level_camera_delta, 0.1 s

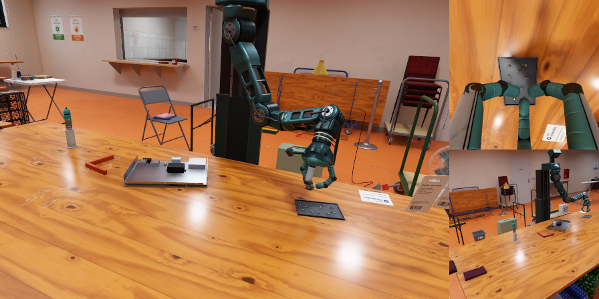R 314 420 835, 0 100 0, 62 0 79, 15, tips 0 -16 137, 14 8 136, -13 8 137. Base. Camera 494, 2 34 94, 100 -5 0

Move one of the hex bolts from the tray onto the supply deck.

R490506498500528500501t500500500i500500500m500500500 B500500500
